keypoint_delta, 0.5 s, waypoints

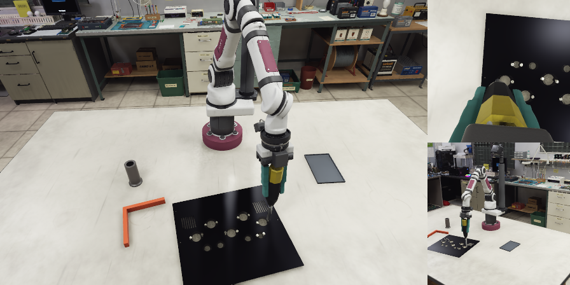R 140 528 459, 4 98 -17, -98 0 -22, 33. Camera 675, -2 62 78, 100 3 0

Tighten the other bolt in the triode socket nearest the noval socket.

R500503500468500493532499507
